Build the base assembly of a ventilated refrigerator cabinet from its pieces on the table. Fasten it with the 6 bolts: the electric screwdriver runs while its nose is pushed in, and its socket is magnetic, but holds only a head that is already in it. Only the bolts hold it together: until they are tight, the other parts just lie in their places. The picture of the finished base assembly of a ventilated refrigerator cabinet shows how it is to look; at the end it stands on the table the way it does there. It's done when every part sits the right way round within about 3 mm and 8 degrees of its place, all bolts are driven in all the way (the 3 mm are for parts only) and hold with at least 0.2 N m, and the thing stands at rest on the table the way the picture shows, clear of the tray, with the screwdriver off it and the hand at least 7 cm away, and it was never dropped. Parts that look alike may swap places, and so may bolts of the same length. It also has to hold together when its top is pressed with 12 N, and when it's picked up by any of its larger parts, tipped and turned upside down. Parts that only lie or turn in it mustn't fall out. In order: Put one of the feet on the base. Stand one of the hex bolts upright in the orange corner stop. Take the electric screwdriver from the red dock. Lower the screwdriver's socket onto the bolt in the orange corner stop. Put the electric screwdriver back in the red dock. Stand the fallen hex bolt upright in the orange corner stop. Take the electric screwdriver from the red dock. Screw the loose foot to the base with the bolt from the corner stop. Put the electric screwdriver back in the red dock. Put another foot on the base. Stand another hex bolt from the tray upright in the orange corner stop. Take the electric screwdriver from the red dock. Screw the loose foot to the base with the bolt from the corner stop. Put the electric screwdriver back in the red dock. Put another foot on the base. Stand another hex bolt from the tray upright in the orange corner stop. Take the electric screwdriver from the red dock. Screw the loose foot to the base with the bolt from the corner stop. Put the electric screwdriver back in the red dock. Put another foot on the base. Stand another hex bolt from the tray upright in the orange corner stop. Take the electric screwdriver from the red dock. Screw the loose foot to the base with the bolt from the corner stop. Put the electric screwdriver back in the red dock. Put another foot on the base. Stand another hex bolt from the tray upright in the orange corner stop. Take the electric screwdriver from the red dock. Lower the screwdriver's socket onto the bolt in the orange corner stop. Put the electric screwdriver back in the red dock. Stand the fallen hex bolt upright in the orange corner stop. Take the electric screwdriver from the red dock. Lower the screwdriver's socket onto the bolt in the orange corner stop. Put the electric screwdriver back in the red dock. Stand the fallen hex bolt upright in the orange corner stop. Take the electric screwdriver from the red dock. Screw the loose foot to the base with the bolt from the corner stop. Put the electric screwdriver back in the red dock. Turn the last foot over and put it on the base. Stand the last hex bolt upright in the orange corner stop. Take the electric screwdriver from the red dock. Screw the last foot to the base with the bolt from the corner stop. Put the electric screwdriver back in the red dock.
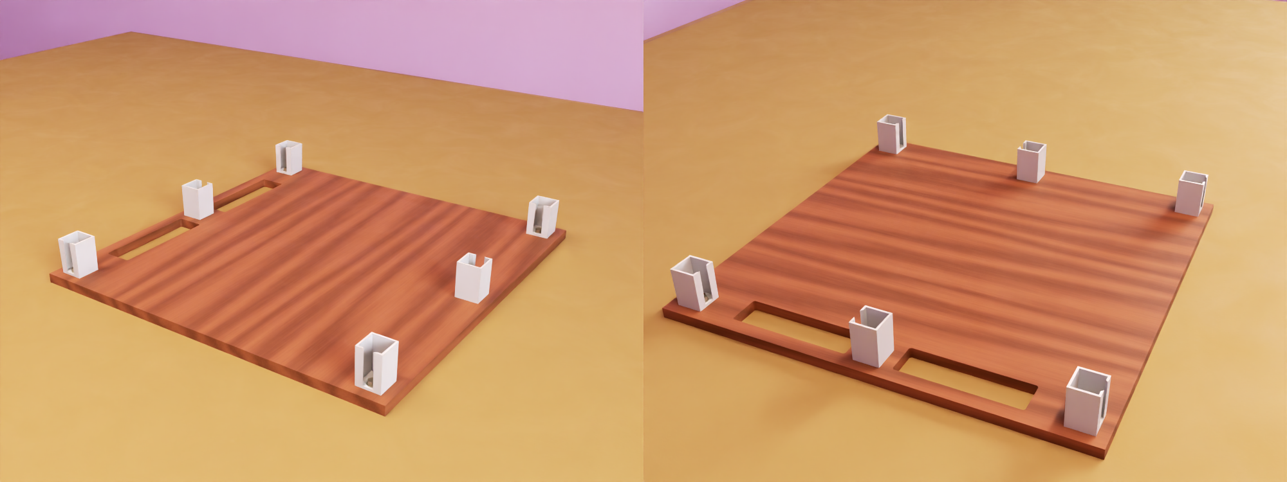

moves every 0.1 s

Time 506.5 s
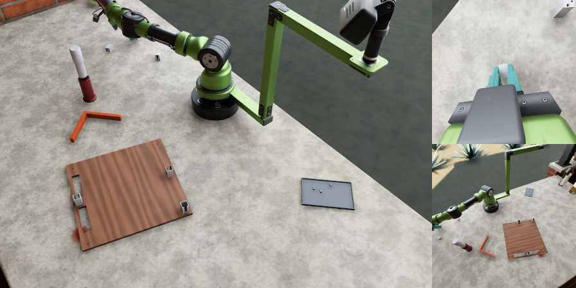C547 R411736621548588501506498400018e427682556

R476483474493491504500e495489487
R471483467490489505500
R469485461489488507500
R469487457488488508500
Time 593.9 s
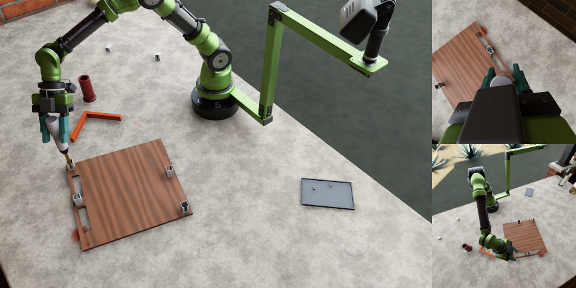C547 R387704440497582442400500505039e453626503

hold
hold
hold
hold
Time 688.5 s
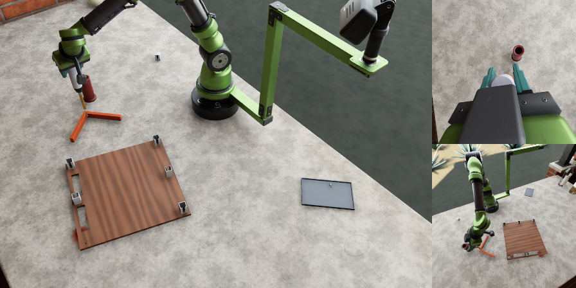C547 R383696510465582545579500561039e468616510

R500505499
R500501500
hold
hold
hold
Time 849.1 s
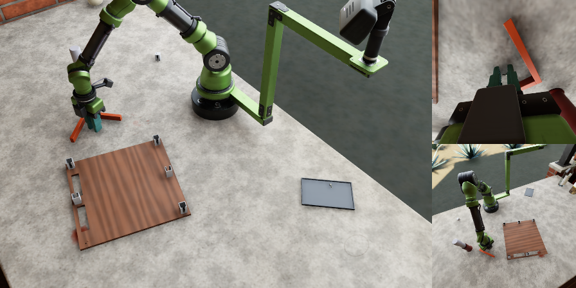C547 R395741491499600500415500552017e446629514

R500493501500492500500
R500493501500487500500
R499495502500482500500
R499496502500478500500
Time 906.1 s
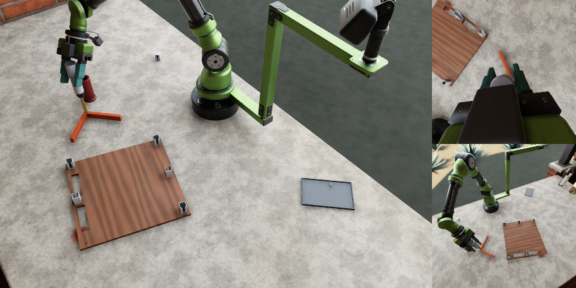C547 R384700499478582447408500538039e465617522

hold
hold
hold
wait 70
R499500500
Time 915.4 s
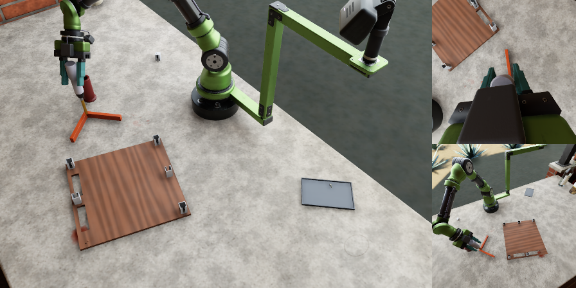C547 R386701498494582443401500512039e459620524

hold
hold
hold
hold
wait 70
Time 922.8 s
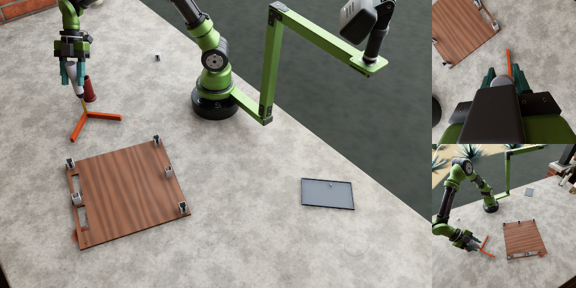C547 R386701498494582443400500510039e459620524

hold
R500499500
R500498500
R500494499
R501489499
R503485499502503499500
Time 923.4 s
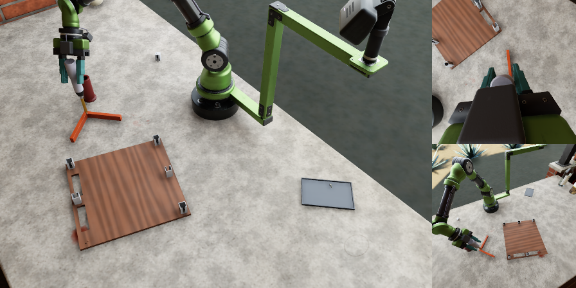C547 R386698498494582443401500510039e460620524

R506483497503506496500
R510484495505510494500
R514487493508516493500
R518490491509520492500
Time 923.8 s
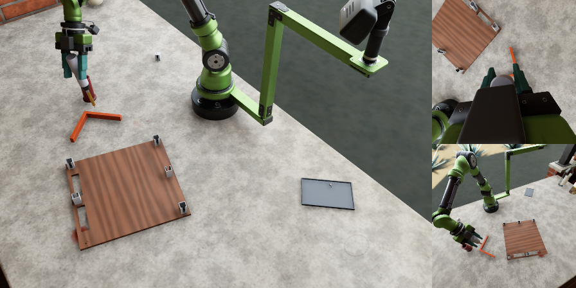C547 R391692496492588453405507530039e467616521

R520492490509522492500
R521493491510523492500
R522493491510524493500
R522493492509525494500
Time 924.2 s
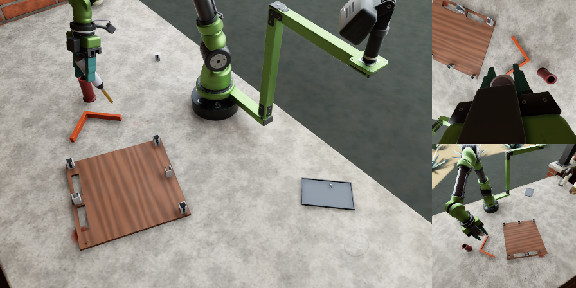C547 R401689492488594470422510562039e480612518

R522494492509525495500
R521494491509525497500
R521494492508526498500
R522495493507526499500
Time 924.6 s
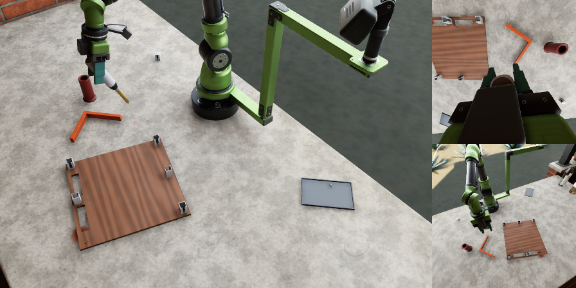C547 R410687488483598487452503587039e490610519

R522496492507526500500
R522496492507526501500
R522497493507526502500
R522498493506526504500
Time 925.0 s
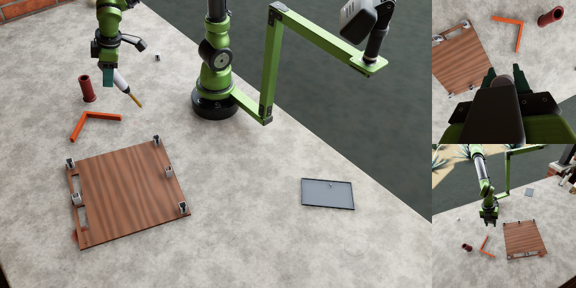C547 R419686485478597505488493599039e496610521

R522498493506526505500
R522498493505526506500
R522499493504526507500
R523499493504526509500
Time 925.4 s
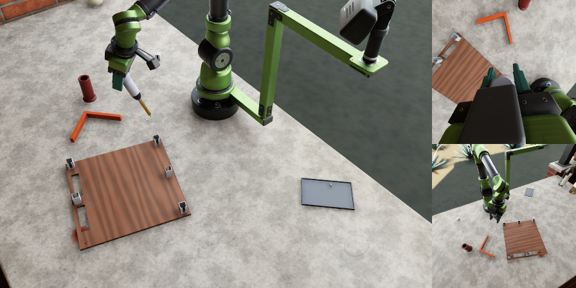C547 R429685482473594521528487595039e499610521

R523500493504525510500
R523500493503524510500
R522500493502524511500
R522501493502523512500
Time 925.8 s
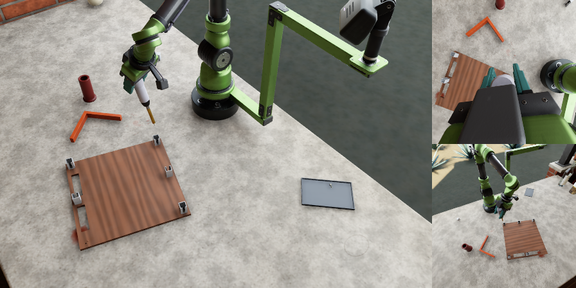C547 R439685479467588536562491578039e499610520

R520504494502521512500
R516507495501517510500
R512509496501512507500
R508510497500507504500
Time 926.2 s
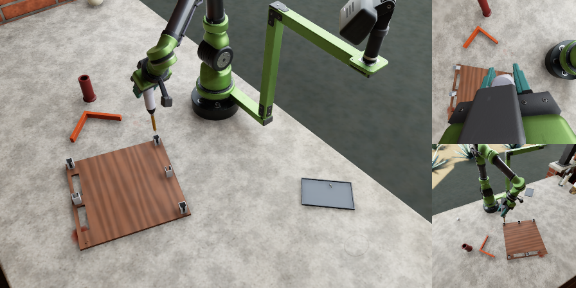C547 R446689477465582545578499562039e495610516

R504509499500503502500
R501506499
R500502499
hold
hold
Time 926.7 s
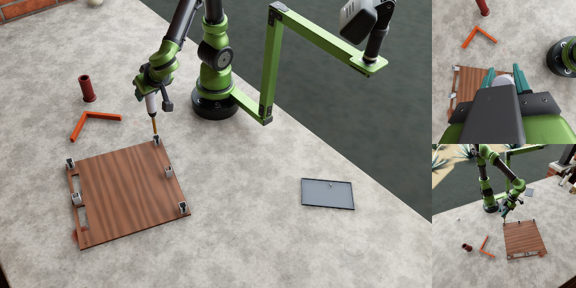C547 R446691477465582545579500561039e494610515

hold
hold
hold
hold
hold
hold
hold
R500500500
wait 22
R500501500
R500504500
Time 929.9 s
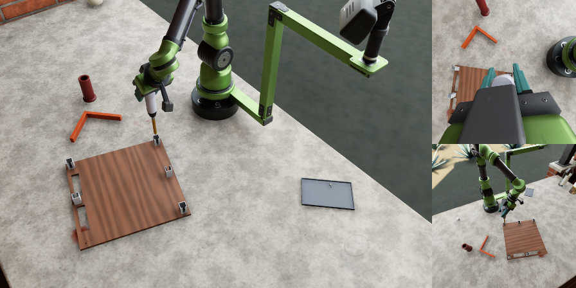C547 R446692477465582545579500561039e494610515

R500509499
R501512499
R501513500
R500512500
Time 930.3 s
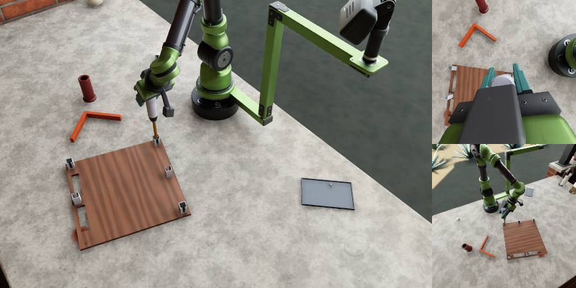C547 R446697477465582545579500561039e492611513

R500511500
R500509500
R500507500
R500505500
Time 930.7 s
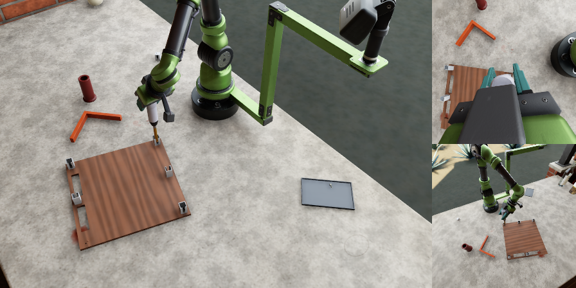C547 R446701477465582545579500561039e490611511

R500503500
R500503500
R500502500
R500501500
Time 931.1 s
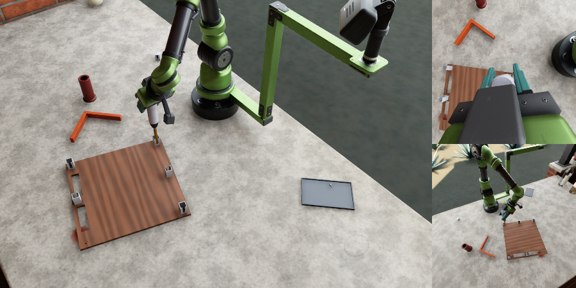C547 R446702477465582545579500561039e489611510

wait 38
R500501500
R500502500
R500503500
R500504500
R500504500
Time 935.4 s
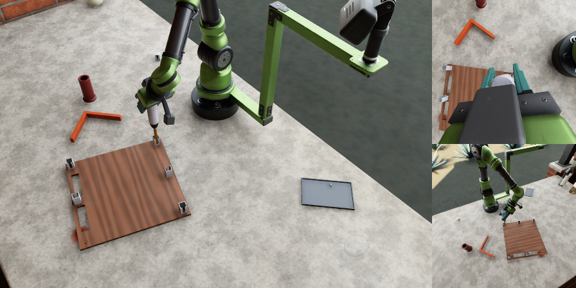C547 R446703477465582545579500561039e489611510

R500504500
R500504500
hold
hold
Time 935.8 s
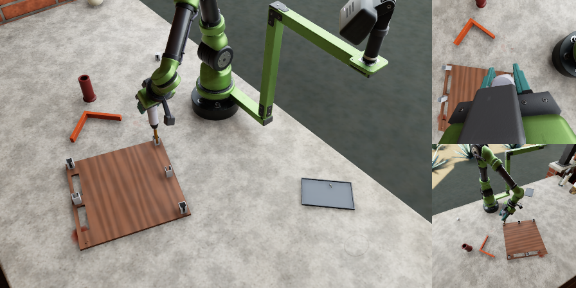C547 R446703477465582545579500561039e488611510

R500504500
hold
hold
hold
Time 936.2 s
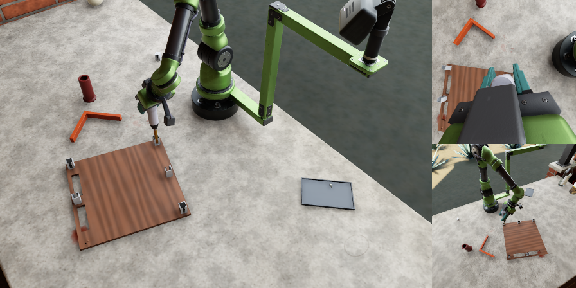C547 R446704477465582546579500561039e488611510

hold
R500504500
hold
hold
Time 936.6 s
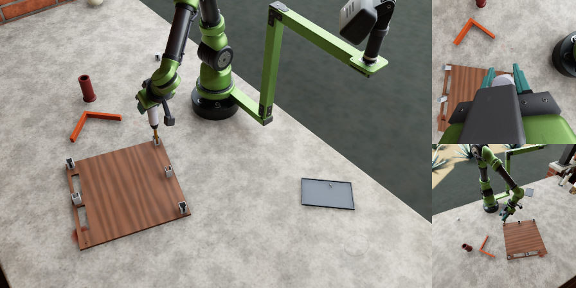C547 R446704477465582546579500561039e488611509

R500504500
hold
hold
R500504500
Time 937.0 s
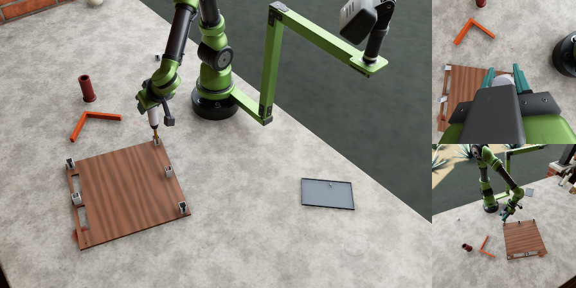C547 R446704477465582546579500561039e488611509

hold
R500504500
hold
R500504500
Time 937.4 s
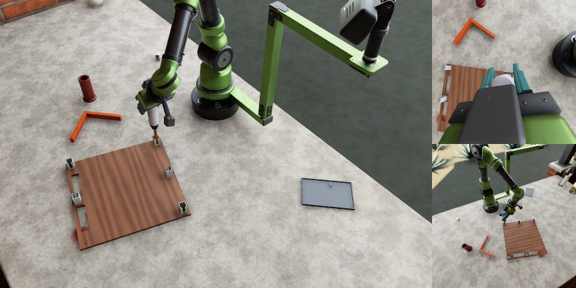C547 R446704477465582546579500561039e488611509

hold
R500504500
hold
hold
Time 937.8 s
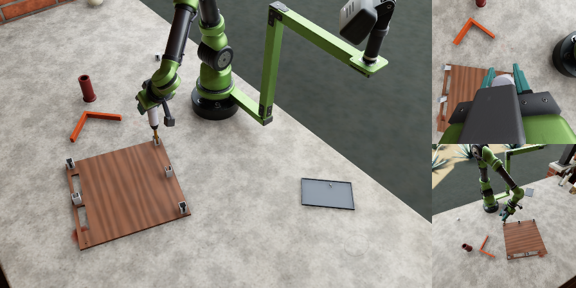C547 R446704477465582546579500561039e488612509

hold
hold
hold
hold
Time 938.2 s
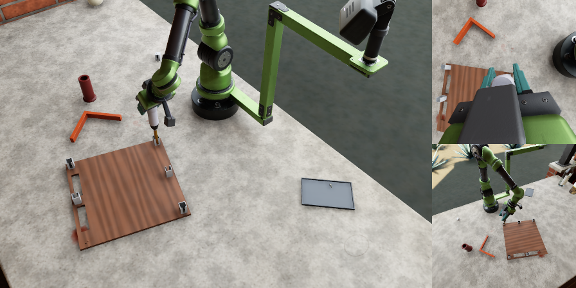C547 R446704477465582545579500562039e488612509

hold
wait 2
R500502500
R500500500
R499499501498500499500
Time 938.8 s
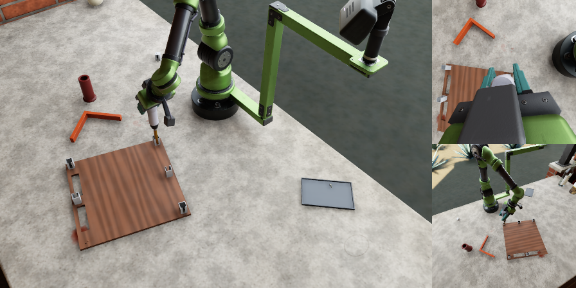C547 R446704477465582545579500561039e488611509

R497499503497500498500
R495501506495500496500
R492502508493500494500
R491503509492500493500
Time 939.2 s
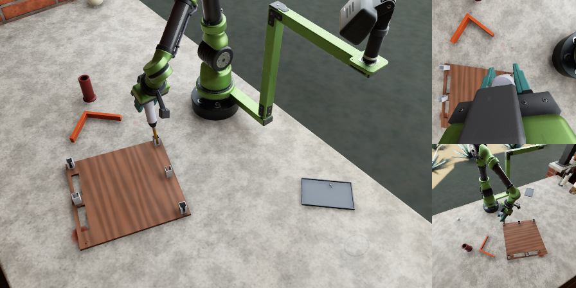C547 R443704479471588538579499562039e491611513

R491503509492501494500
R492504508493500494500
R492504507493500494500
R494503507494500496500
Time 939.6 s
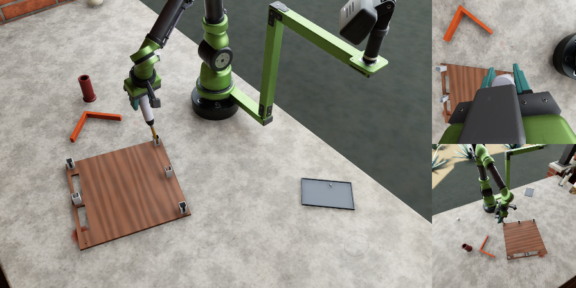C547 R440706483481594529579497562039e493610516

R495503506495500497500
R495502505496500497500
R496501504498501498500
R498501503498501499500
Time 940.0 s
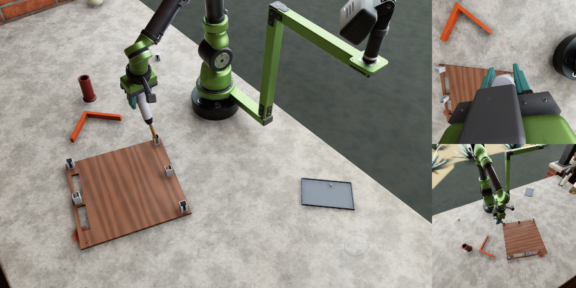C547 R438707485485596525579497562039e493610517

R498501501498500499500
hold
R499500500
hold
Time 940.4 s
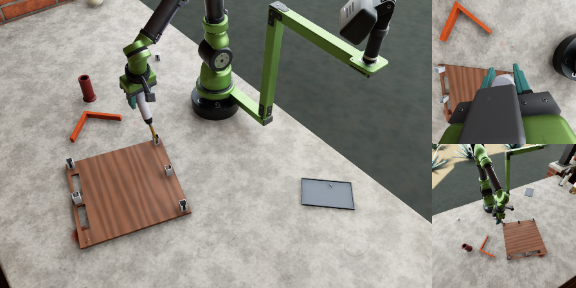C547 R438707485485596524578496562039e493610517

R499499501
hold
R500498500
R500496499
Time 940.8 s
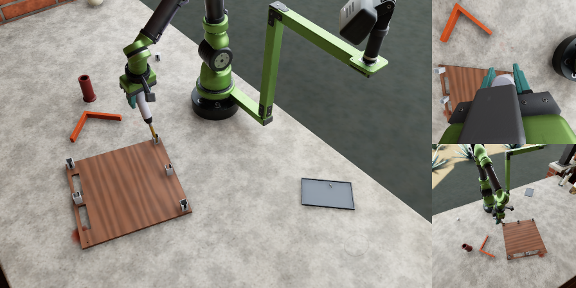C547 R438707486485596525578496562039e493610517

R500495499
R500496500
hold
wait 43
R499498500
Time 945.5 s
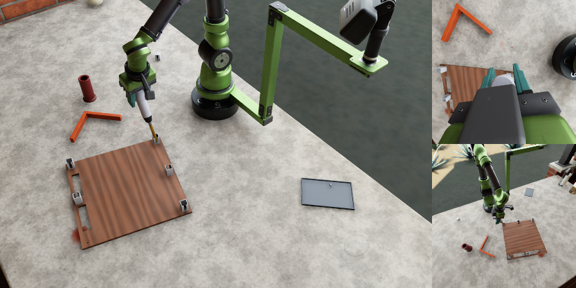C547 R438705486485596524578497562039e494610518

R499495500
R498490502
R497486503
R494482506500501500500
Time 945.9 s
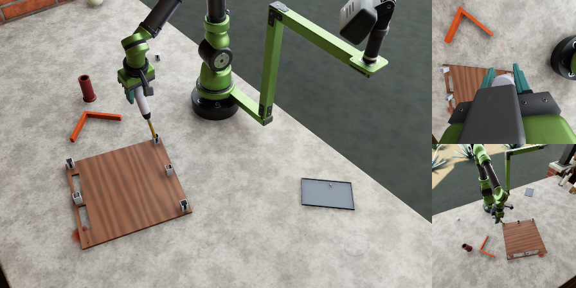C547 R437702486485596523578497562039e496610519

R491478509501501501500
R486477513502501501500
R480477518502502501500
R472478524503502502500
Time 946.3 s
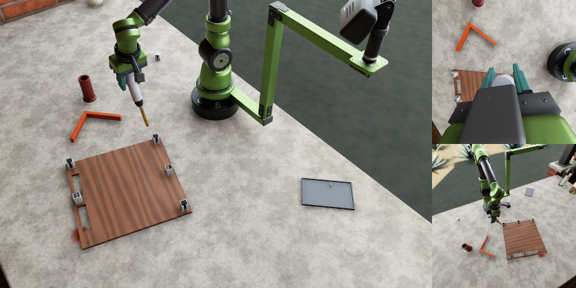C547 R431692492484595526580497560039e498610520

R466479528505503504500
R463480531505504504500
R462482533505504504500
R461484534506503504500
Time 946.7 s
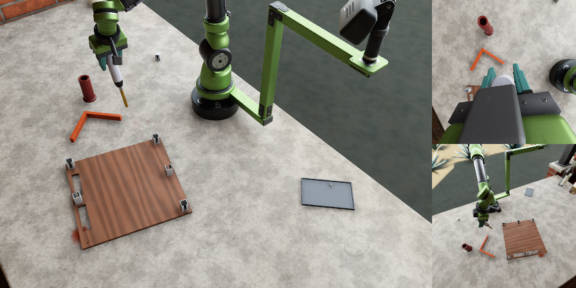C547 R415684506481592534583497556039e493610519

R460486535506503504500
R460488535505503505500
R461490534505503505500
R461493534506504505500
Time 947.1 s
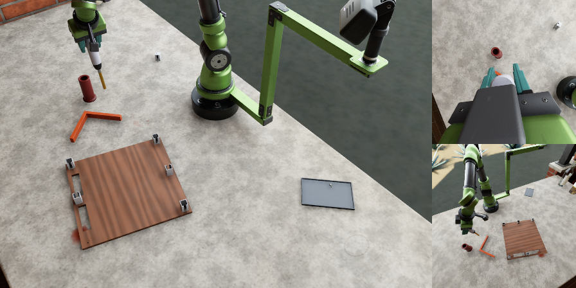C547 R398679521477588542586498551039e484611518

R461496533506504505500
R466500529504502504500
R473502523503502503500
R482504515503501503500
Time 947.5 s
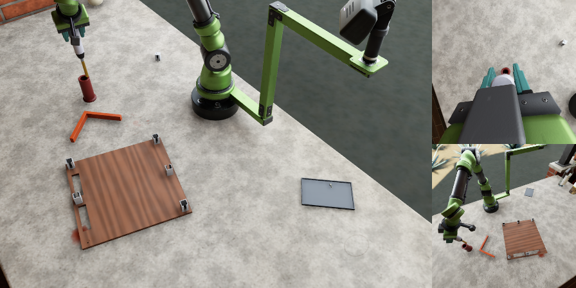C547 R383678534475583549588499547039e472614517

R490504507
R496503502
hold
hold
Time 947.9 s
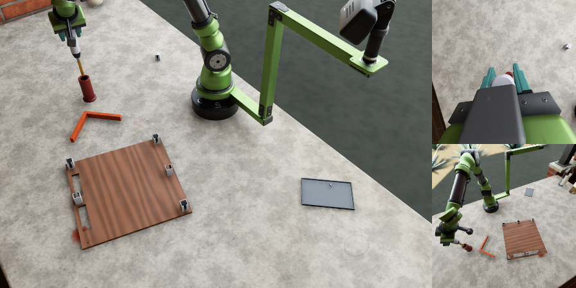C547 R380680536473582550588500547039e470615517

hold
R500499500
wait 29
R500502500
R500506500
R500514500
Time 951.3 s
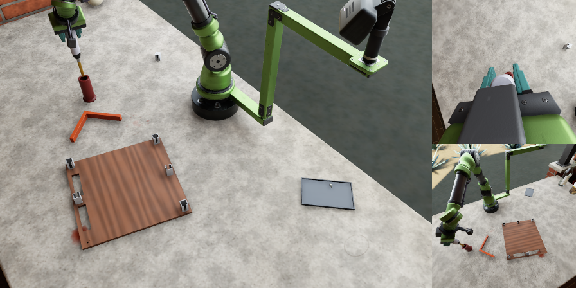C547 R380681536473582550588500547039e470615517

R500521500
R500526500
R500529500
R500528500
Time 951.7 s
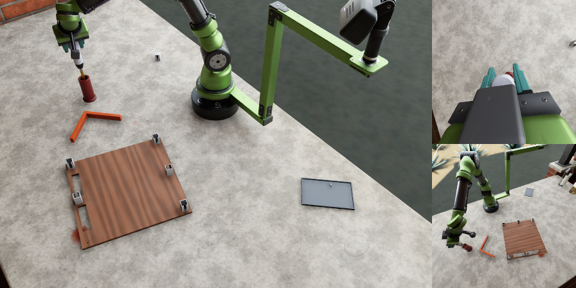C547 R380692536473582550588500547039e467616516

R500524500
R500519499
R500514499
R500510500
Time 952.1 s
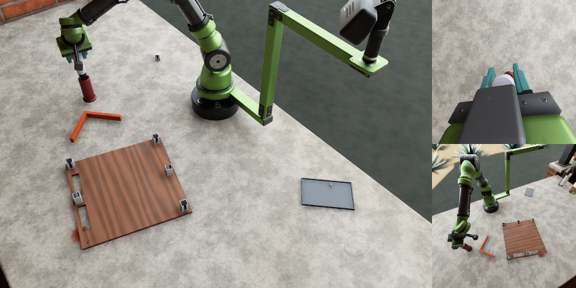C547 R380701536473582550588500547039e463618515

R500508500
R500505500
R500503500
hold
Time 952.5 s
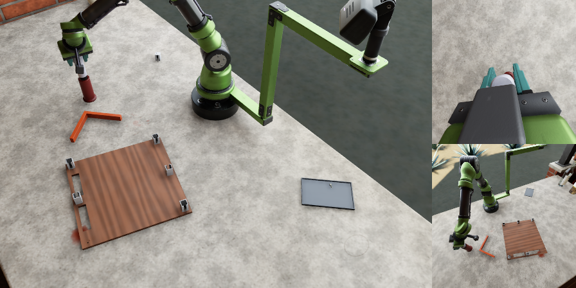C547 R380704536473582550588500547039e462618515

R500501499
R500500499
hold
hold
R500501500499500500523
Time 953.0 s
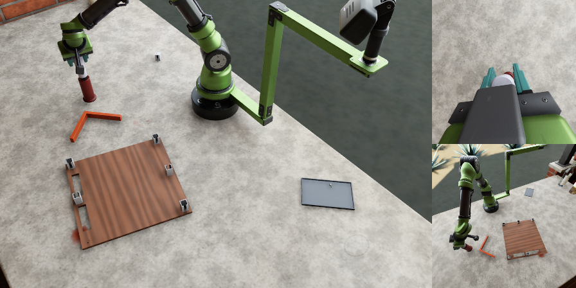C547 R380704536473582550588500547039e462619515

hold
hold
hold
R500500500
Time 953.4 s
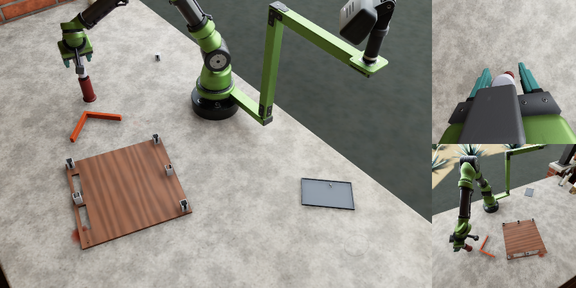C547 R380705536473583550588500547062e462619515

hold
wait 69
R501500499
R502498496
R504496491
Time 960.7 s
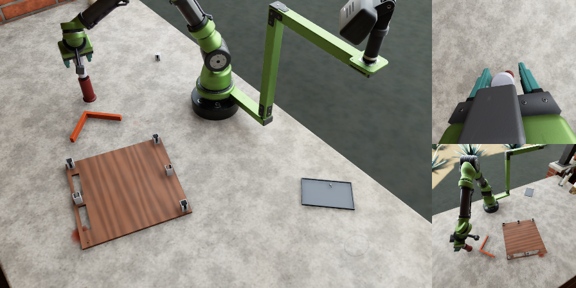C547 R380704535473583550588500547062e462618515

R508493485
R512491479500500500476
R517491477500499498500
R522492479499498495500
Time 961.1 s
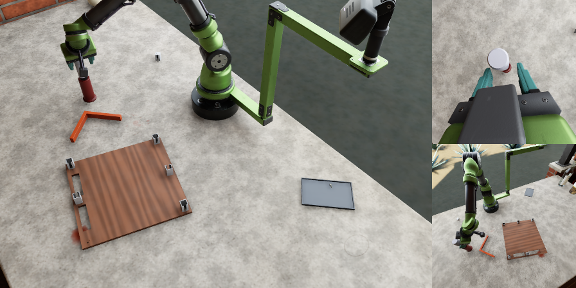C547 R387700526474583549588498548048e467616513

R529497486497496491500
R535502495496494486500
R539507505494491482500
R540510513492489479500
